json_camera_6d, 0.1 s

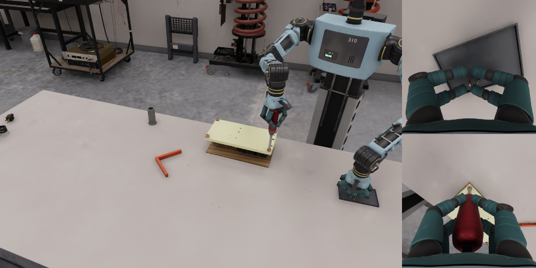R 296 -46 1230, 5 83 56, -91 27 -32, 6, tips 20 -11 129, 19 11 129, -19 6 128, -19 -8 128. L 619 239 1223, 11 70 71, 80 35 -48, 5, tips 19 10 109, 19 -10 109, -19 -11 110, -19 11 109. Base. Camera 929, 0 -81 -59
{"right": {"position": [0.296, -0.046, 1.230], "rotation": [0.414, 0.492, -0.766, -0.909, 0.271, -0.317], "gripper": 0.006, "thumb": [0.020, -0.011, 0.129], "index": [0.019, 0.011, 0.129], "middle": [-0.019, 0.006, 0.128], "ring": [-0.019, -0.008, 0.128]}, "left": {"position": [0.619, 0.239, 1.223], "rotation": [0.585, -0.621, 0.522, 0.803, 0.353, -0.480], "gripper": 0.005, "thumb": [0.019, 0.010, 0.109], "index": [0.019, -0.010, 0.109], "middle": [-0.019, -0.011, 0.110], "ring": [-0.019, 0.011, 0.109]}, "base": [0.000, 0.000, 0.000]}

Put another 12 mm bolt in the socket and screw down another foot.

{"right": {"position": [0.297, -0.044, 1.232], "rotation": [0.414, 0.492, -0.766, -0.909, 0.271, -0.317], "gripper": 0.000, "thumb": [0.019, -0.003, 0.126], "index": [0.020, -0.006, 0.121], "middle": [-0.018, -0.005, 0.122], "ring": [-0.018, 0.004, 0.122]}, "left": {"position": [0.619, 0.239, 1.223], "rotation": [0.585, -0.620, 0.522, 0.803, 0.354, -0.480], "gripper": 0.005, "thumb": [0.019, 0.011, 0.109], "index": [0.019, -0.010, 0.109], "middle": [-0.019, -0.011, 0.109], "ring": [-0.019, 0.011, 0.109]}, "base": [0.000, 0.000, 0.000]}
